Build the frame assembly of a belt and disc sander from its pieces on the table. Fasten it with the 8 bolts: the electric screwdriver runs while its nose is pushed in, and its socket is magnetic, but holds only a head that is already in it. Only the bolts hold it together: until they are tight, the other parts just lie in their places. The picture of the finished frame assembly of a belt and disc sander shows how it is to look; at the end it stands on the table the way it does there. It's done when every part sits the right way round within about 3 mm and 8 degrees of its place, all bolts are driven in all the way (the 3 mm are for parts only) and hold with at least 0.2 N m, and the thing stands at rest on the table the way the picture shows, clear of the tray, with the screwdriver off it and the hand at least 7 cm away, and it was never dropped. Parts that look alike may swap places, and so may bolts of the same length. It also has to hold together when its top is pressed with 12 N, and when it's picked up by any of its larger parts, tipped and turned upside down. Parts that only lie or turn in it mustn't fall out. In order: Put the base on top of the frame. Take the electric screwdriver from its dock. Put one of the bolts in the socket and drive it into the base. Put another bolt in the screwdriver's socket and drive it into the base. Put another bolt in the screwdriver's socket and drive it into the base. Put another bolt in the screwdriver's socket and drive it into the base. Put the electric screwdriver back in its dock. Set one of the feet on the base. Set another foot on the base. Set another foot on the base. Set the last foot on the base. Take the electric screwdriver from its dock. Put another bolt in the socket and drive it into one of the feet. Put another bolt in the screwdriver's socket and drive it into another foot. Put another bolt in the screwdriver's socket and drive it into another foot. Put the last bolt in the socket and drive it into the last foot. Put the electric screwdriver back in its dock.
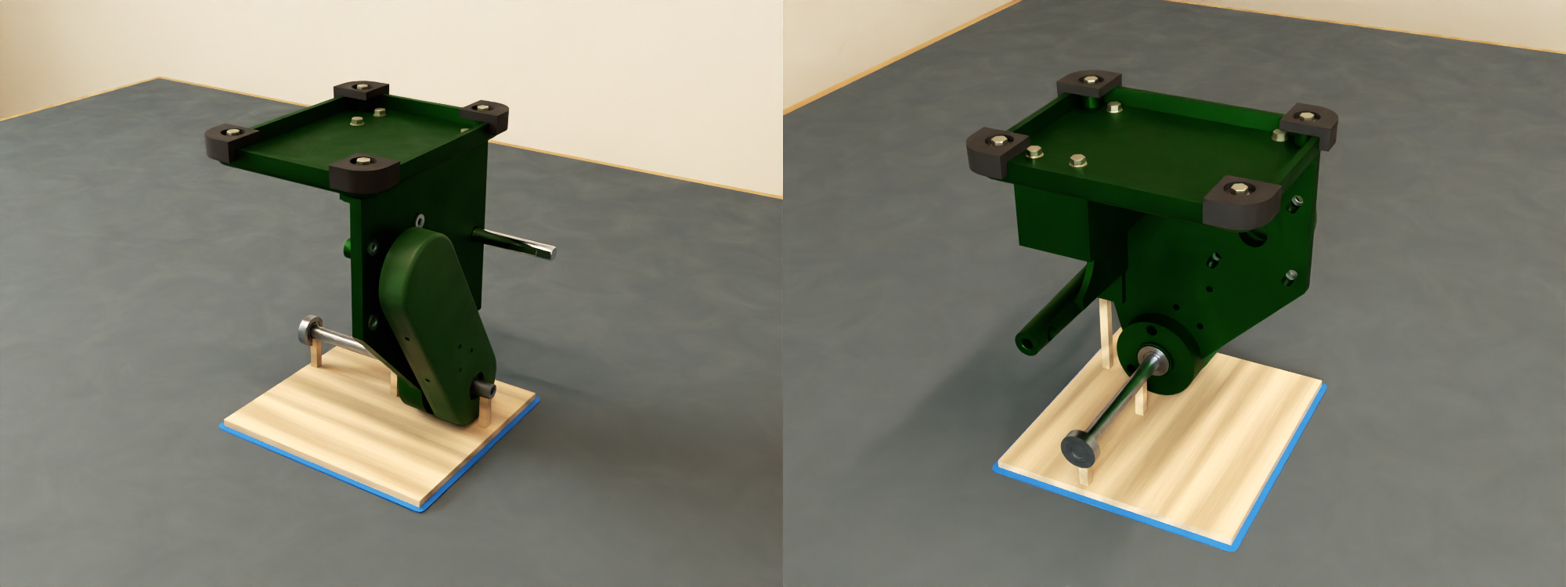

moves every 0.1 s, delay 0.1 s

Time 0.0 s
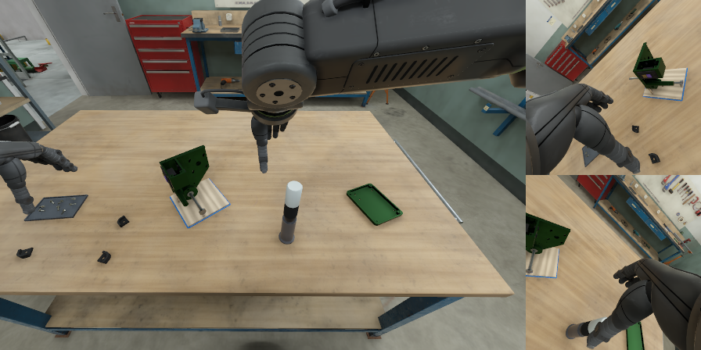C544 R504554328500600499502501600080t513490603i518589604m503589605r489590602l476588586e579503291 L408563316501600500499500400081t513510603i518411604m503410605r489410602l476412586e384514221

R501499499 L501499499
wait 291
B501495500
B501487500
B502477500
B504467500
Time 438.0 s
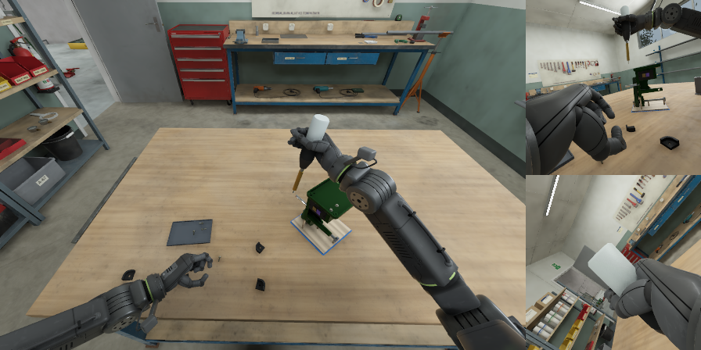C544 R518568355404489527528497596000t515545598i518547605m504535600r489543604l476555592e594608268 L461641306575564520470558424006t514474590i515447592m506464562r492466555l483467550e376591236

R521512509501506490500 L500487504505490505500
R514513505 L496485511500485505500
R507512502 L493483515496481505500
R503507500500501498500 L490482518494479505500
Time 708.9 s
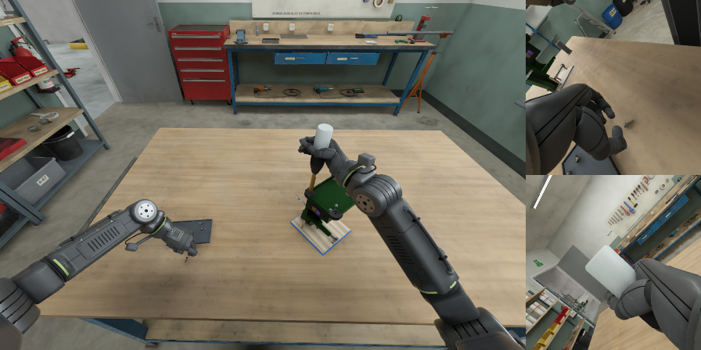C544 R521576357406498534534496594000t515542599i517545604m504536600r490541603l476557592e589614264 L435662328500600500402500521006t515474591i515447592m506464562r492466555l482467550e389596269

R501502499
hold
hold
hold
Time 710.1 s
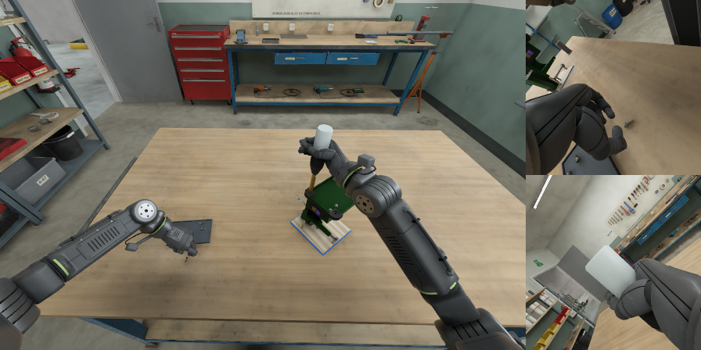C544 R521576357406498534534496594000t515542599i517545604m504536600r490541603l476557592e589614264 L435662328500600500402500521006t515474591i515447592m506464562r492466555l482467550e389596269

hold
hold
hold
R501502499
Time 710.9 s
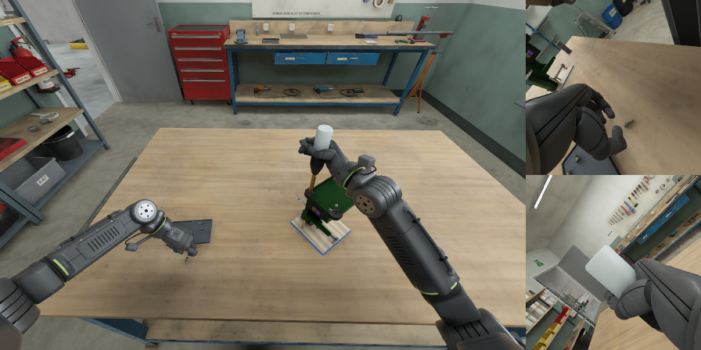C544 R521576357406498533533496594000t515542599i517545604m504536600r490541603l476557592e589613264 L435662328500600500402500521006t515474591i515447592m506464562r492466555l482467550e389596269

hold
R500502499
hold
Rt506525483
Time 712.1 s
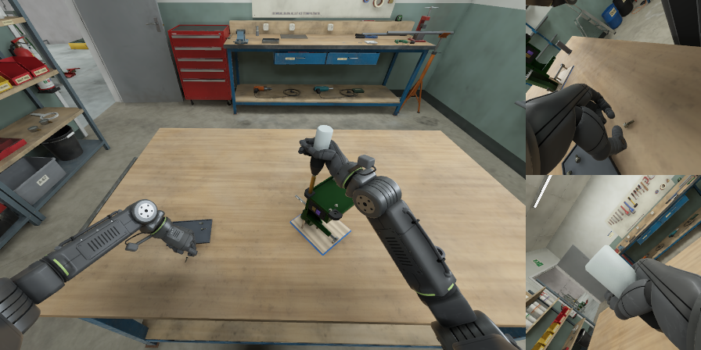C544 R521577357406499533534496594000t515542599i517545604m504536600r490541603l476557592e586616263 L435662328500600500402500521006t515474591i515447592m506464562r492466555l482467550e389596269

hold
L501499499
L500496498501498500500
L500492498502495500500
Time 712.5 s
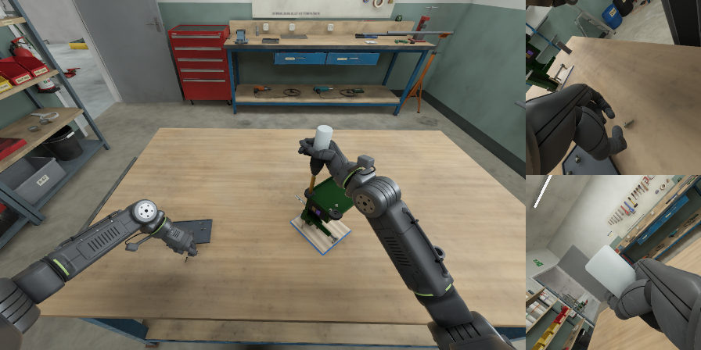C544 R521577357406499534534496594000t515542599i517545604m504536600r490541603l476557592e586616264 L435661328500600500402500521006t515474591i515447592m506464562r492466555l482467550e389596269

L499490497504491501500
L499489497507488501500t500501500i500499500
L499491495509484501500
L498492495511481501500t500502500i500498500
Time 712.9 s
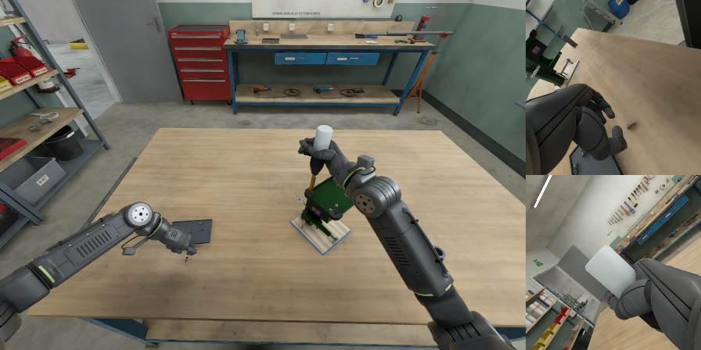C544 R521577357406499533534496594000t515542599i517545604m504536600r490541603l476557592e586616263 L434658327498600507400497508007t515475591i515446592m506464562r492466555l482467550e384594263

Rr499500500 L498493494511479501500
L498493494511479501500
Rr500499500l499500500 L498493495512479501500
L499493495512479500500t499501500i499499500
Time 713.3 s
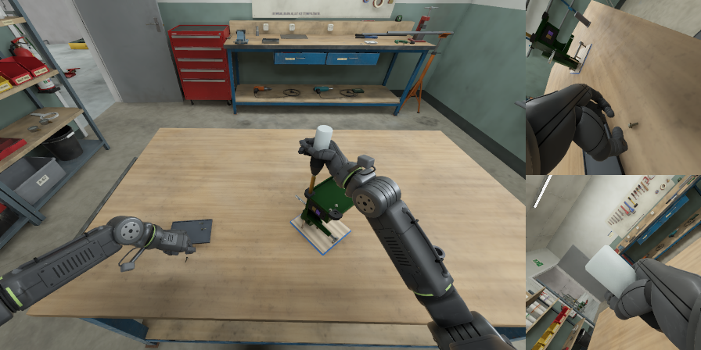C544 R521577357406499533533496594000t515542599i517545604m504536600r489541603l476557592e586616264 L433656326493598519402496483009t515476591i515445592m506464562r492466555l482467550e378589255

L500493495511479500500
Rl500499500 L500494495510478500500
L500496496508478499500t500501500
Rl501499500 L500498497505477498500
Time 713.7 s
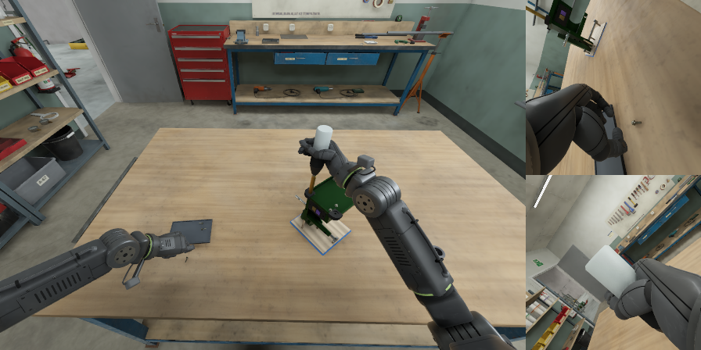C544 R521577357406499533533496594000t515542599i517545604m504536600r490541603l475557592e586616264 L432654325487595528409499458011t514477591i514444592m506464562r492466555l482467550e375587249

L500500498503477496500
Rr500499500 L500501499501476495500
L500502499500476495500
L499503499499475495500
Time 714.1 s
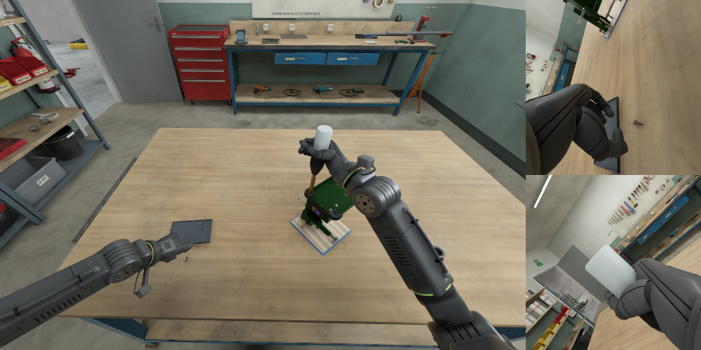C544 R521577357406499533533496594000t515542599i517545604m504536600r490541603l476557592e586616264 L432654324484595525424505435011t514477591i514444592m506464562r492466555l482467550e377591244

Rr500500499l499500500 L499503499499476495500
L499502499499476495500
Rr500499499 L499502498499476495500
Rr500498499l500499500 L499503498499476495500
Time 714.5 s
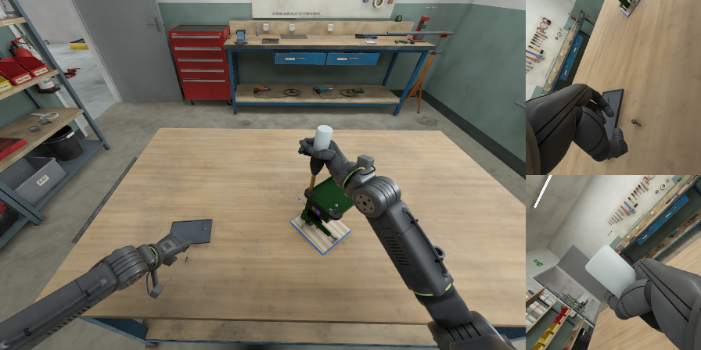C544 R521577357406499533534496594000t515542599i517545604m504536600r490541602l475557592e586616264 L431655324484597519445507417011t514477591i514444592m506464562r492466555l482467550e381599239

L500503499499476495500
Rl501499500 L500503500498476495500
Rr500499500 L499503499498475496500
L499502499498475496500
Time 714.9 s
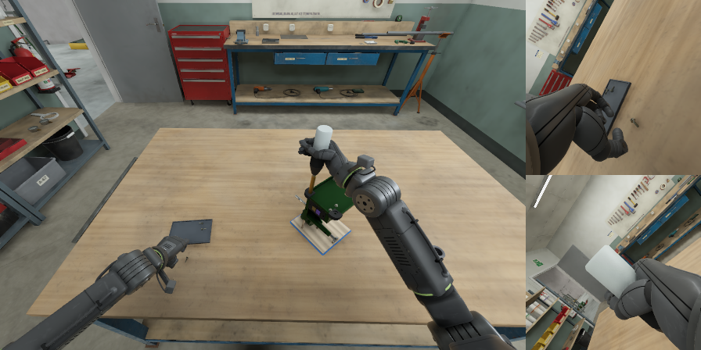C544 R521577357406499534534496594000t515542599i517545604m504536600r489540602l476557592e586616264 L431657324486598513471508405011t514477591i514444592m506464562r492466555l482467550e388607235

L499502498499476495500
Rl499500500 L499503498499476495500
L499503498499476495500
L499503499499476495500
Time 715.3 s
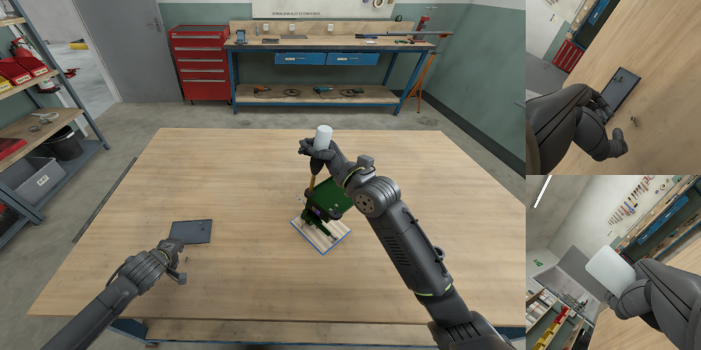C544 R521577357406499534534496594000t515542599i517545604m504536600r489541602l476557592e586616264 L430658323489599508500508400011t514477591i514444592m506464562r492466555l482467550e396615232

L499503499498476496500
Rl501499500 L499503499498476496500
L499503499499476495500e524515502
L499503498499477495500
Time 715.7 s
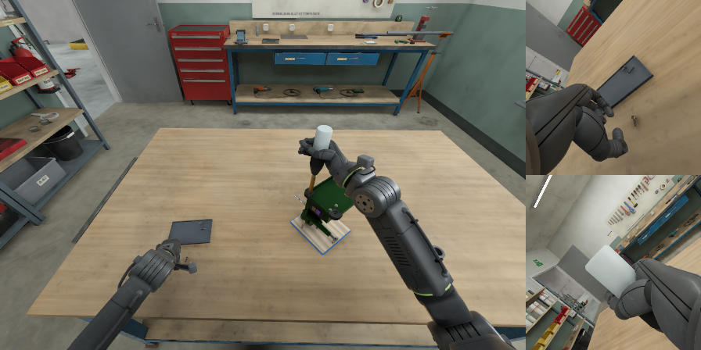C544 R521577358406499534534496594000t515542599i517545604m504536600r489541602l476557592e586616264 L430659323494600503528505404011t514477591i514444592m506464562r492466555l482467550e405621231

L499503498499477495500
Rl499500500 L499502499499478496500
L499502500499481497500e538516499
L499501499499485497500e550518495
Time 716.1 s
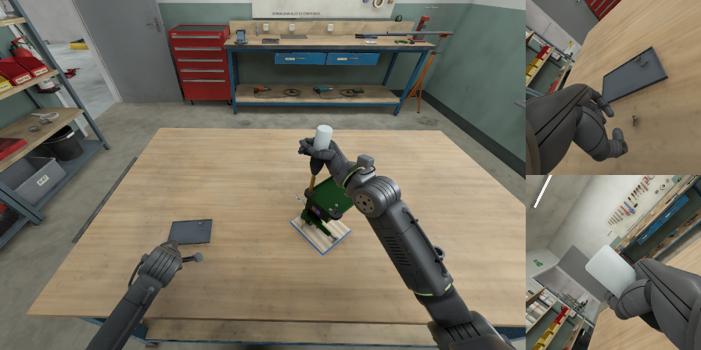C544 R521577358406499534534496594000t515542599i517545604m504536600r489541602l476557592e586616264 L429660322499600501552502414011t514477591i514444592m506464562r492466555l482467550e414625232

L500501498499491498500
L500501498
hold
Rl501499500
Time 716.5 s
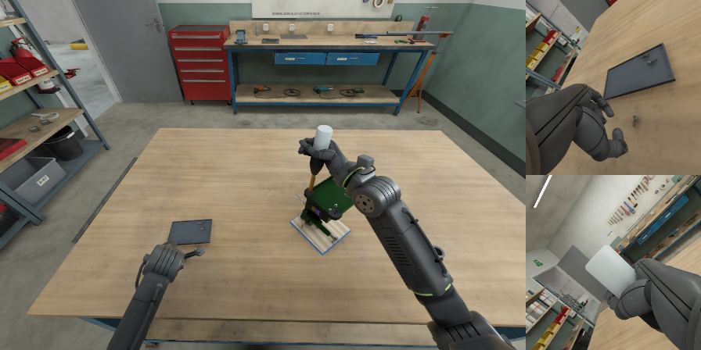C544 R521577357406499534534496594000t515542599i517545604m504536600r489540602l475557592e586616264 L429660322501600500558500419011t514477591i514444592m506464562r492466555l482467550e423629230

hold
Rt505525482
hold
Rl499500500
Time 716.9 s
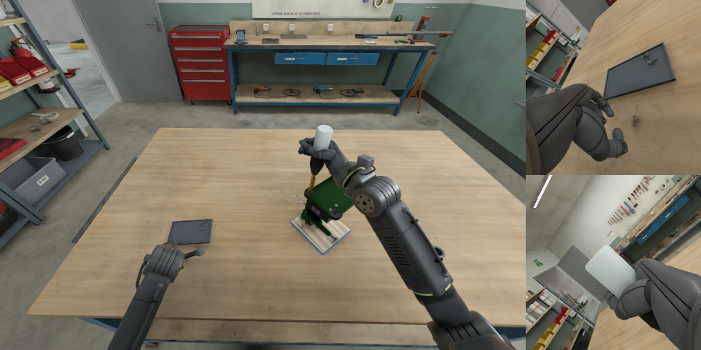C544 R521577357406499534534496594000t515542599i517545604m504536600r489540602l476557592e586616264 L429660322500600500558500419011t514477591i514444592m506464562r492466555l482467550e424629230

hold
hold
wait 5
Rl501499500 L501502500500498500500
L504506502500496500500
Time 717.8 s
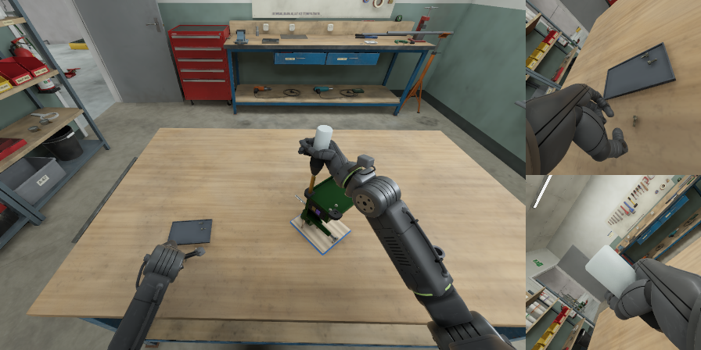C544 R521577357406499534534496594000t515542598i517545604m504536600r489540602l475557592e586616264 L429660322500600500559500419011t514477591i514444592m506464562r492466555l482467550e424629230

L507511504500494500500
L509515506500493500500
Rl499500500 L509516506500493500500
L506515504500495501500
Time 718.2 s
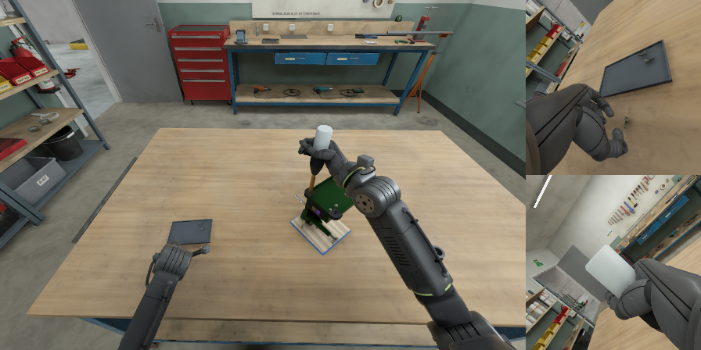C544 R521577358406499534534496594000t515542598i517545604m504536600r489540602l476557592e586616264 L432665324500600500565500424011t514477591i514444592m506464562r492466555l482467550e429630233

L503511502
hold
L501502500501499500500
Rl501499500
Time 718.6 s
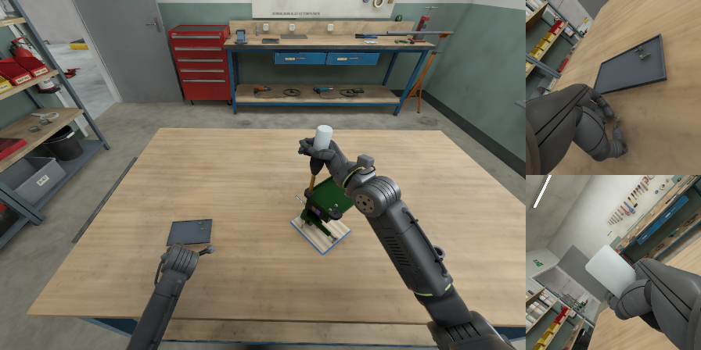C544 R521577357406499534534496594000t515542598i517545604m504536600r489540602l475557592e586616264 L432668325500600500566500425011t514477591i514444592m506464562r492466555l482467550e430630233

hold
L500500499
hold
Rl499500500
L500501499
Lt500497500i500502500
Lt500497499i500503499m500500499l500500499
Rl501499500 Lt501495498i501506498m500500497r500500498l500500498
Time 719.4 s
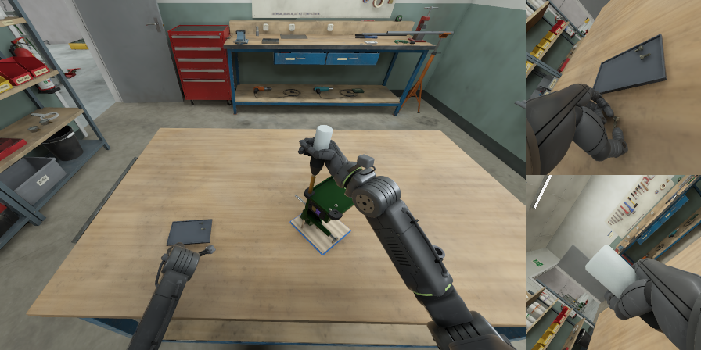C544 R521577357406499534534496594000t515542598i517545604m504536600r489540602l475557592e586616264 L433668324500600501567501426009t514476590i514445592m506464562r492466555l482467550e431630233

Lt501494497i501507497l501500498
Lm500500497r500500497l501500498
Lt500496499i500504499m500500497l501500498
Rl499500500 L500500500t500497500r500500498l500500498
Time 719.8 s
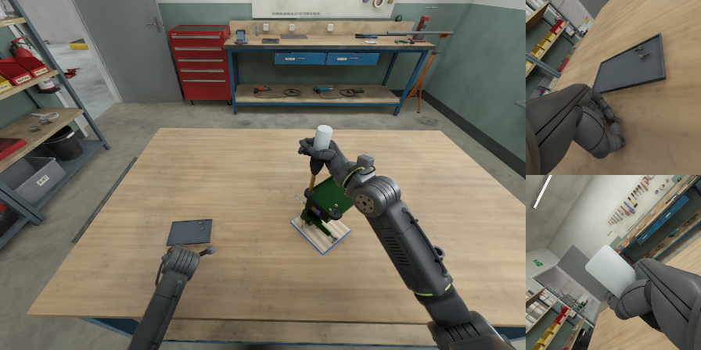C544 R521577357406499534534496594000t515542598i517545604m504536600r489540602l476557592e586616264 L433668324500600501567501426000t515470588i516452589m506464558r492466553l483467547e431630233

L500501500i500502500m500500497r500500498l500500498
Lt499504503i499496503m500500505r500500502l500500503
R500499499500500499500 Lr500501503l499500503
Rl501499500 L500499499
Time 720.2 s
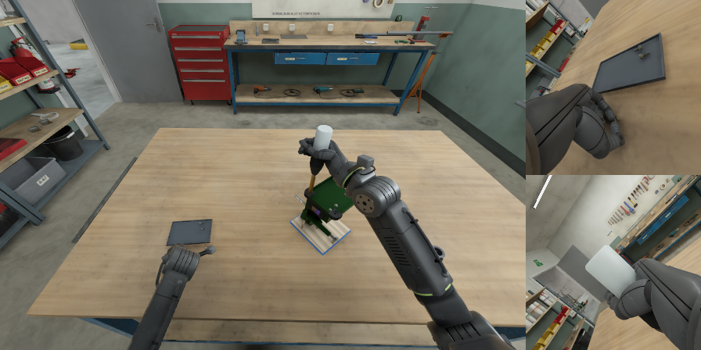C544 R521577357406499534534496594000t515542598i517545604m504536600r489540602l475557592e586616264 L433668324500600501567501426000t515471590i515451590m506464560r492466553l482467548e431630233

Lt500503501i499496502r500500502l500500502
Li499496501
hold
Rl499500500 Li499496501
Lt500502501
hold
Rl500499500 L500501500
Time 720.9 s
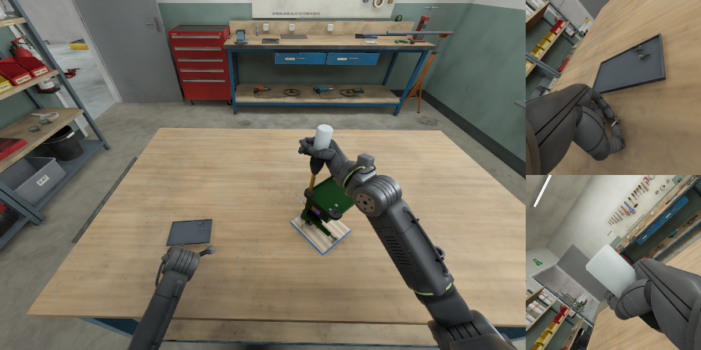C544 R521576357406500534534496594000t514542598i517545604m504536600r489540602l476557592e586616264 L433668324500600501567501426005t514473590i515447591m506464562r492466555l482467550e431630233

Rl501499500 L500502500
Li499499502
Lt500501501
L500501500t500498499i500501500l500500499
Lt501495498i501504498m500500498r500499498l500500498
Lt501492497i501506497m500500497r500500497
L500501499l501500498
Rl499500500 Lm500500497r500500498l501500498
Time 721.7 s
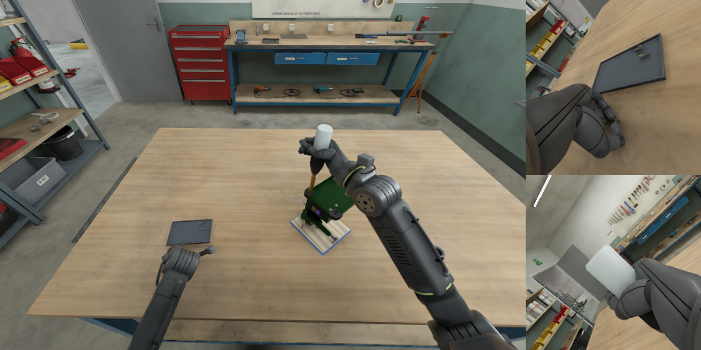C544 R521576357406500534534496594000t515542598i517545604m504536600r489540602l476557592e586615264 L433668324500600501567501426000t515467588i516453589m506464560r492466553l482467548e431630233

L500500499t500497499i500502500m500500497r500500498
L500501499t500498500r500500498l500500498
Rl500499500 Lt500500501i500501501m500500497r500500498l500500498
Rl501499500 Lr500500498
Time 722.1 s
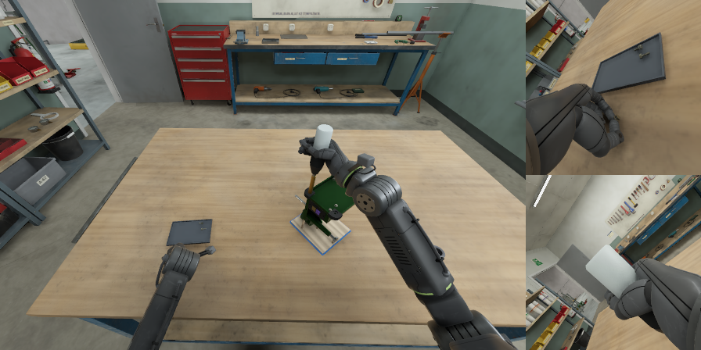C544 R521576357406500534534496594000t514542598i517545604m504536600r489540602l475557592e586616264 L433668324500600501567501426000t515466588i516453589m506463556r492466551l482467546e431630233

Li500500501m500499498r500499499l500499499
Lt500499500i500501501m500500501
Lt500497499i500503500m500499500
Lt500496498i500504499m500500499r499499499l500499499
